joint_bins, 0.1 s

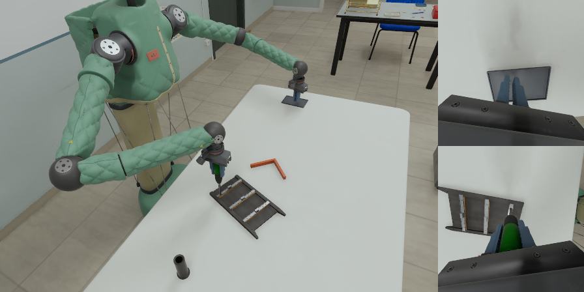R joints 49 63 -64 120 69 -89 -36, 623 -325 160, 0 0 -100, -100 0 0, 31. L joints 33 61 -46 94 65 -83 -87, 718 533 41, 0 0 -100, -93 36 0, 8. Torso joints 766. Camera 1070 -1028 1011, -40 65 -65, 88 46 -8

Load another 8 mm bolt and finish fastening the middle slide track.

128 128 128 128 128 128 128 0 127 128 128 126 128 129 127 21 128
